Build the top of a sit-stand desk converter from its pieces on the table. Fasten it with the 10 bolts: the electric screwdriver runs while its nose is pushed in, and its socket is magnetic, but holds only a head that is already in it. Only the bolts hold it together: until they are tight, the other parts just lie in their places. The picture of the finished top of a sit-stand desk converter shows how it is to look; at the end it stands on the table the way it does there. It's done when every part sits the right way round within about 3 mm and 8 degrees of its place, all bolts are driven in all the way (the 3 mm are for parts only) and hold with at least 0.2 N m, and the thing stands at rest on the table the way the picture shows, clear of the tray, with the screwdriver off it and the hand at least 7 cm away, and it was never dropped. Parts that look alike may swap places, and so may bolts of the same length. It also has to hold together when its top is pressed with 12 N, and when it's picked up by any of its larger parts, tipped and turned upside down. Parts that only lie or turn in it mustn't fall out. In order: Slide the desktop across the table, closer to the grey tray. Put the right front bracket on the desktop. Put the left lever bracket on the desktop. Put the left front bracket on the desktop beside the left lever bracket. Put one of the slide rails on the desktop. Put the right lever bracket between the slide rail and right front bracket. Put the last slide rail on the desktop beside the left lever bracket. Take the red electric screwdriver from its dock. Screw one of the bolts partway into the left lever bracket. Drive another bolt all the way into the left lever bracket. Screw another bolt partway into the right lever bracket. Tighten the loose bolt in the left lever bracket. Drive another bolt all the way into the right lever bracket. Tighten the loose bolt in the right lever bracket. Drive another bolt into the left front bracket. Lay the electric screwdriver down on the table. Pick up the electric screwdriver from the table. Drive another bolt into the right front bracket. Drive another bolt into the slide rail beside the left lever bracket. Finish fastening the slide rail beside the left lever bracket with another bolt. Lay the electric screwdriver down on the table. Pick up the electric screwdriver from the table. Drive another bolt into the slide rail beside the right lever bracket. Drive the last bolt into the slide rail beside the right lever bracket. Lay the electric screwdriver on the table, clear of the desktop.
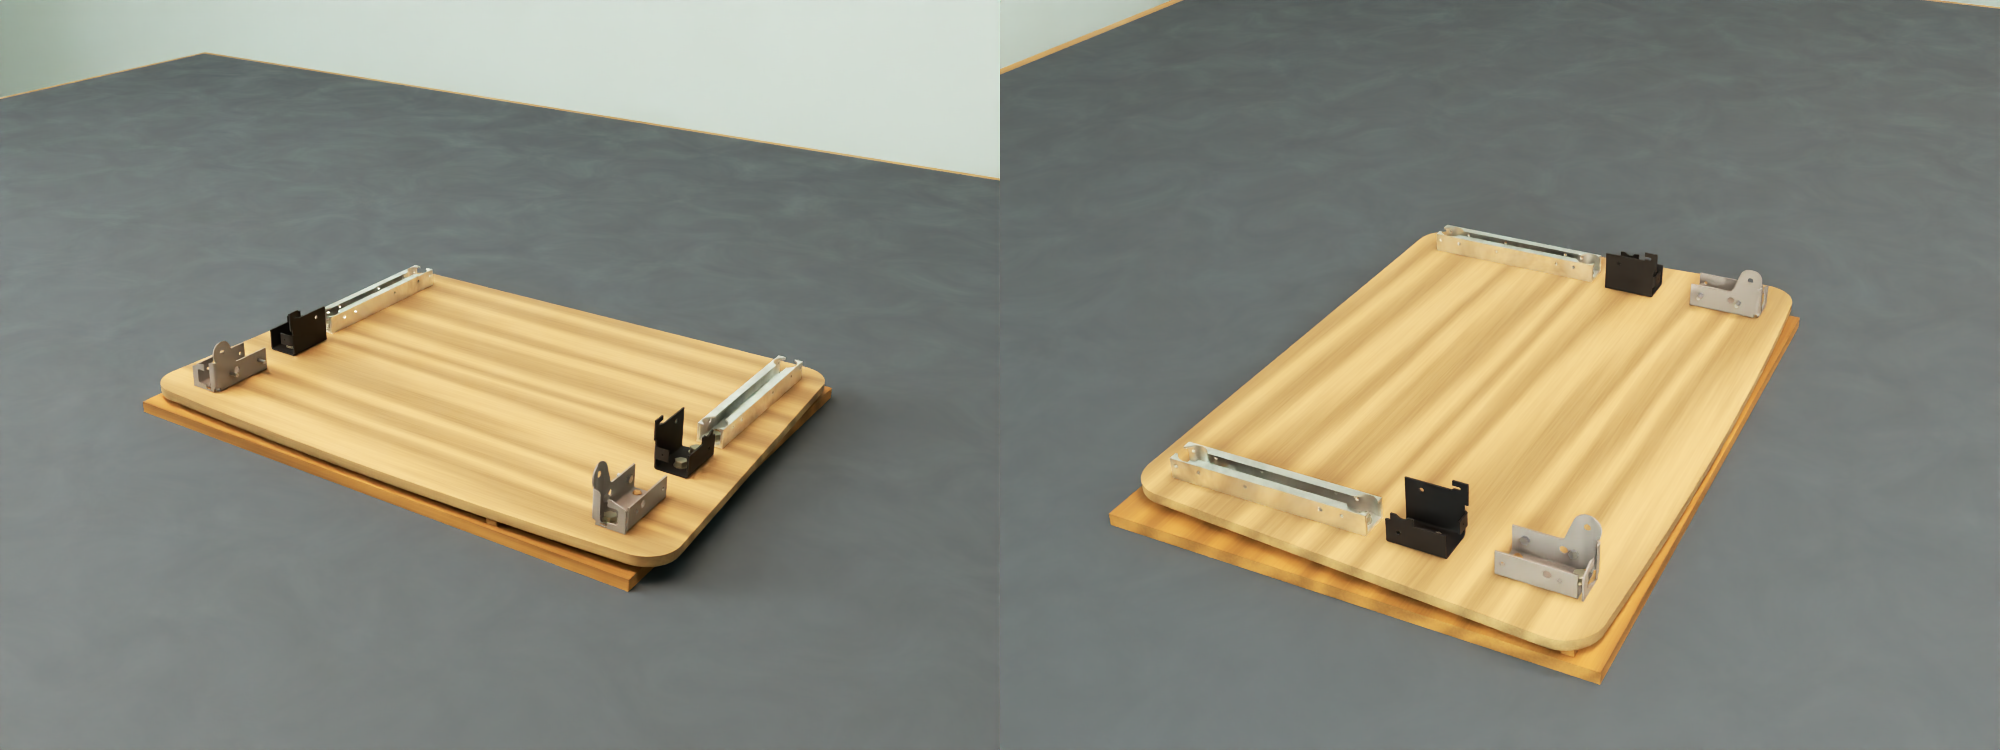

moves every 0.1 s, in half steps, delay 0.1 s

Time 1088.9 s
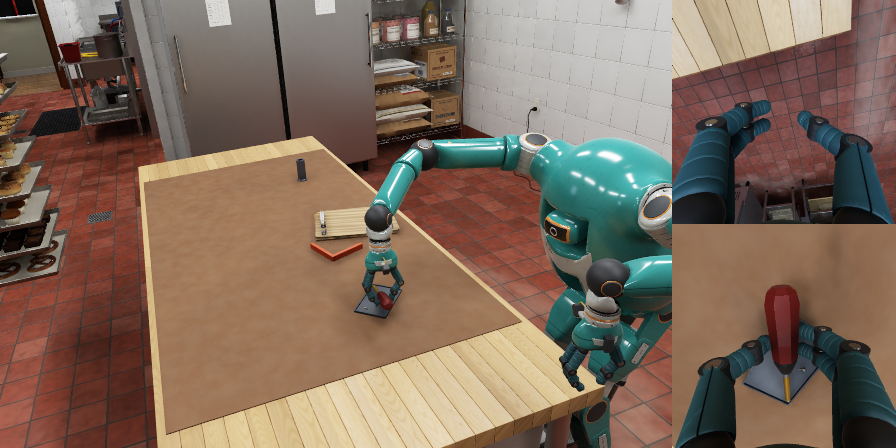C527 R517715558502599487401500483024t500479645i512521646m488521646e554637626 L611695449500600500600500507029t500524645i512478646m488477646e684626436

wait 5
R500498503
hold
R500498503
R500498503
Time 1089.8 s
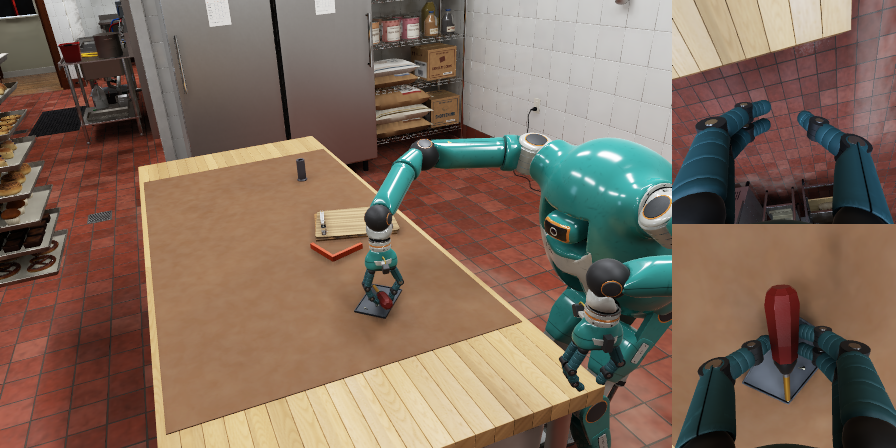C527 R517715558502599487401500483024t500479645i512521646m488521646e554637627 L611695449500600500600500507029t500524645i512478646m488477646e684626436

R500500503
R500500503
R500498503
R500498503
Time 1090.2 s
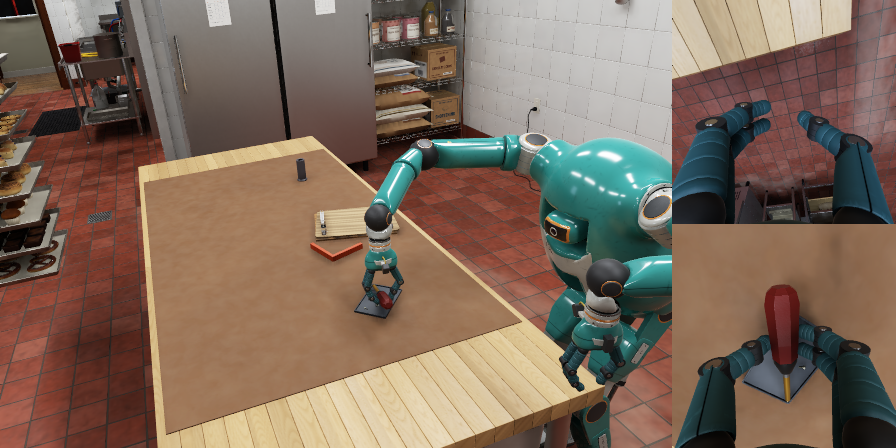C527 R517715559502599487401500483024t500479645i512521646m488521646e554637627 L611695449500600500600500507029t500524645i512478646m488477646e684626436

R499498504
R499500504
R500500506
R500498500
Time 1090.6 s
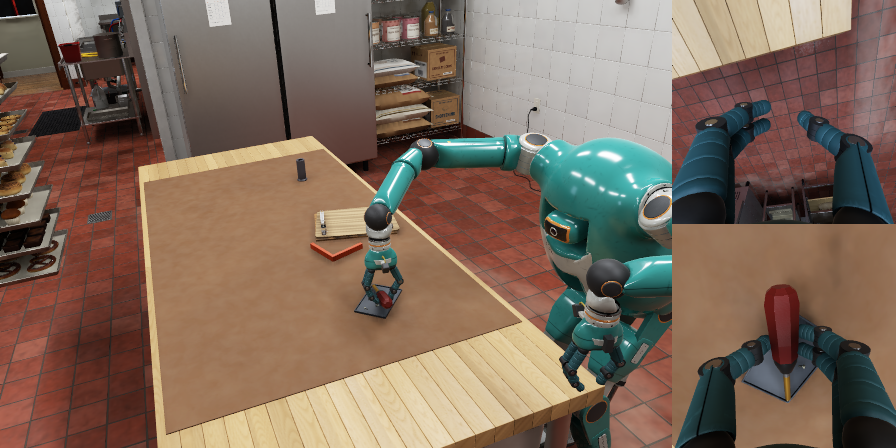C527 R517715559502599487401500483024t500479645i512521646m488521646e555637628 L611695449500600500600500507029t500524645i512478646m488477646e684626436

R500500500
hold
hold
R500498500
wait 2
